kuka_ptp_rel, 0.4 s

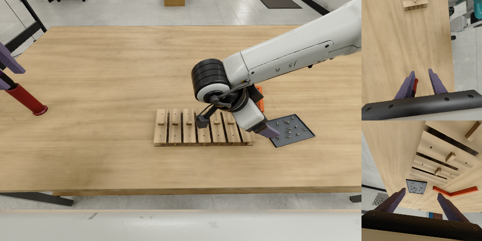R joints 109 18 -117 116 -92 111 -13, 399 -238 78, 19 -72 -67, 97 25 0, 108. L joints 107 67 -79 95 100 -116 -59, 421 397 209, 0 -1 -100, -100 0 0, 46. Torso joints 227. Base. Camera 142 0 426, 58 0 -82, 0 -100 0

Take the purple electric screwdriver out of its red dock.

R: PTP_REL {A1 0.42, A2 0.17, A3 0.27, A4 0.13, A5 0.34, A6 0.22, A7 -0.21}
L: PTP_REL {A1 10.09, A2 -5.03, A3 -12.24, A4 -22.83, A5 -4.07, A6 0.45, A7 -19.52}
L: GRIP(57.8)
SET_torso({t1 -3.5})
